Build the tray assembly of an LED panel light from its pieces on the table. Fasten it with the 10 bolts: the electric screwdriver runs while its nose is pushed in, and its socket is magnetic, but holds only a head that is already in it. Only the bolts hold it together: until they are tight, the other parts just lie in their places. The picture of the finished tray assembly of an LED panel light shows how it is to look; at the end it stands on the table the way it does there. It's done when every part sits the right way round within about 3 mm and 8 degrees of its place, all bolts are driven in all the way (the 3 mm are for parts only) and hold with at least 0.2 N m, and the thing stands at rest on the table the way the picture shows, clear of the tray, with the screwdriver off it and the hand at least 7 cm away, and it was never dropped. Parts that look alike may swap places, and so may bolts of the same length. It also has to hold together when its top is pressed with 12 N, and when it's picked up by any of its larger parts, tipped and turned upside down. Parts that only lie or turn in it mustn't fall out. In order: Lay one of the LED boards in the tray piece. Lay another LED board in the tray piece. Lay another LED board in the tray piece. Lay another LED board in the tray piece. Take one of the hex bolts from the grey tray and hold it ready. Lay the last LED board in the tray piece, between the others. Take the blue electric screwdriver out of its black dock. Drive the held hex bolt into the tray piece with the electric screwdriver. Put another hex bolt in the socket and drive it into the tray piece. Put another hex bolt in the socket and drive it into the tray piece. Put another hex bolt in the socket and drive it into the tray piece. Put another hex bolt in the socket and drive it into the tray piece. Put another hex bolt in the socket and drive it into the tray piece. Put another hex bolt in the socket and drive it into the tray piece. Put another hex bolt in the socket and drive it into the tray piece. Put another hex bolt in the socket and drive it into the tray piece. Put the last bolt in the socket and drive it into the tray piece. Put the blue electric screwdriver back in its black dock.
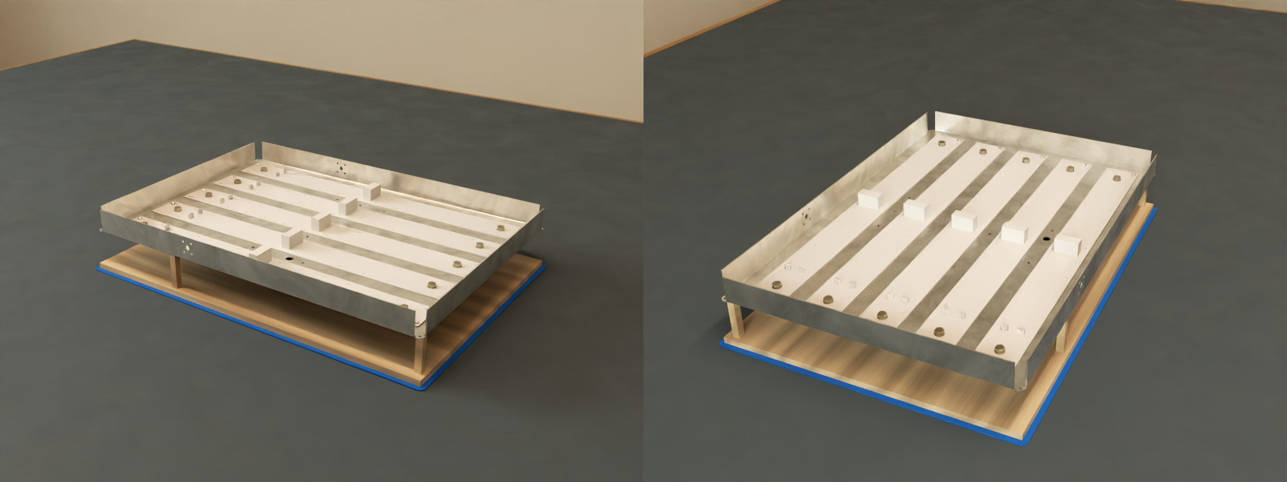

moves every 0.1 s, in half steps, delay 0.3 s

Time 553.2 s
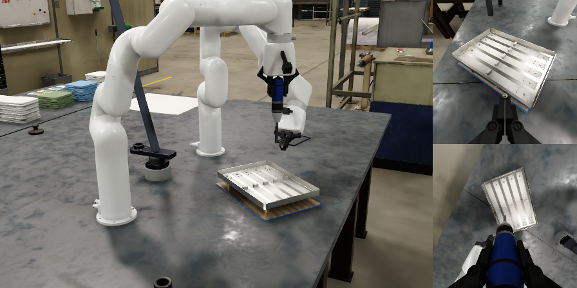C518 R547577614500600500401500485038e448532582 L557635643458558430414501552002e511528717

L493486456484514513500
L499492478491506506500
L500498490
hold
hold
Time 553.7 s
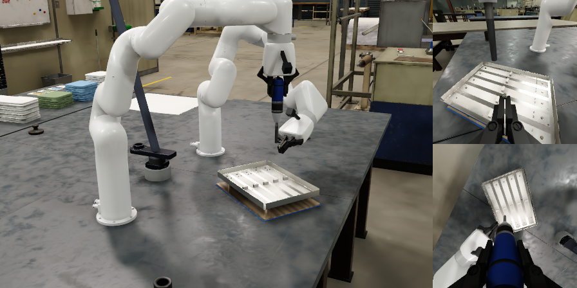C518 R547577614500600500401500485038e448532582 L554631628440537429424500565002e530536721

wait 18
R502500508
R505502515
R510504531
R517504541
R518508549
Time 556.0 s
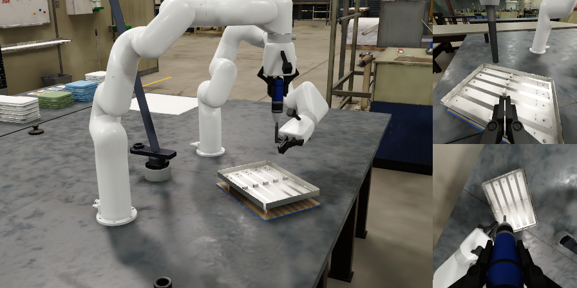C518 R548577615500600500401500485038e449532582 L554631628440536429424501564002e530536721

R517514545e524520528
R512516526
R504516511
R502510500
hold
